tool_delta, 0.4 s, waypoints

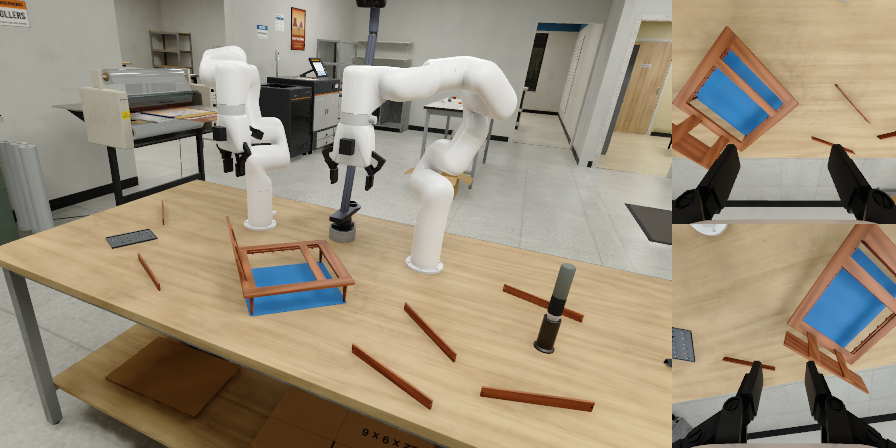R -279 319 1165, 0 100 1, 78 0 -62, 46. L 56 307 1029, 0 100 0, 91 0 -42, 89. Camera 646, 2 38 92, 100 -5 0

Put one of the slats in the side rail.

R454453551499500546484
